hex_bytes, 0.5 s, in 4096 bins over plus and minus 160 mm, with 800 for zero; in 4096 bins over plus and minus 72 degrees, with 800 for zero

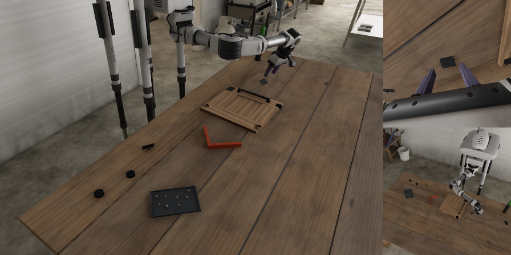R 423 601 1286, -22 94 26, -78 -1 -63, 58. Base. Camera 672, 0 60 80, 100 0 0

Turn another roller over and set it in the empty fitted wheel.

7E680B89F8007A57FF793800800800
